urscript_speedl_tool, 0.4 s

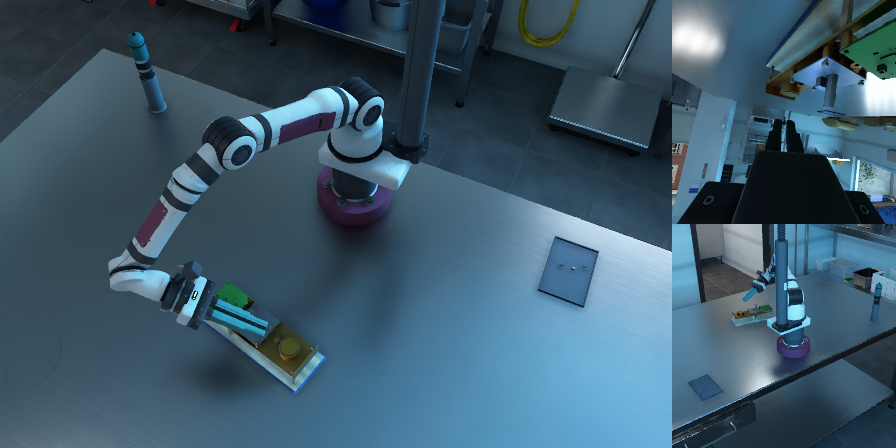R -138 1000 478, 88 42 -22, 21 8 98, 6. Camera 1128, 0 82 58, 100 0 0

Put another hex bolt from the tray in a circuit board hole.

speedl(in_tool([0.072, 0.059, -0.136, 0.38, -0.26, 0.30]), a=5)
rq_move(254)
